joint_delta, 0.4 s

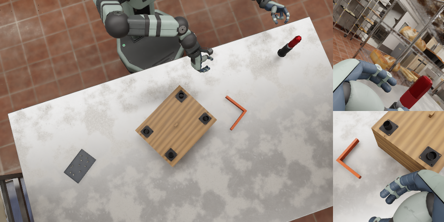R joints 131 14 61 98 52 -13 81, 545 14 259, 25 74 -62, 38 -66 -64, 30, tips 12 18 104, 20 61 105, 6 61 105, -8 34 55. L joints 108 66 3 95 -69 36 3, 547 469 159, 90 -43 0, -43 -90 0, 35, tips 13 -16 104, 20 -63 105, 6 -63 105, -9 -33 55. Torso joints 676. Base. Camera 766 -361 1418, -13 8 -99, 56 83 0

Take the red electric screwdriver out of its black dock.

R500500500500500500500501t500500500i500500500m500500500r500500500 L501500499500501500500505t500504501i500494501m500497500r500500502 B500500500
